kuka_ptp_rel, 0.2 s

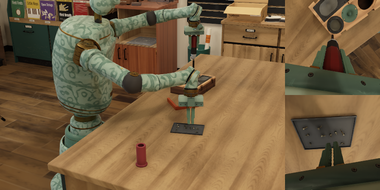R joints 86 40 -80 81 105 -116 165, 590 -309 48, 1 -22 -97, 100 5 0, 6. L joints 109 46 -83 73 137 -128 -6, 601 338 227, 0 1 -100, -98 -18 0, 31. Torso joints 228. Base. Camera 593 -1972 855, -12 92 -38, 99 12 -3

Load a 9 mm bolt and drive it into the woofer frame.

R: PTP_REL {A1 -0.26, A2 0.04, A3 -0.02, A4 0.03, A5 -0.32, A6 0.32, A7 -0.12}
R: GRIP(8.1)
L: GRIP(18.3)
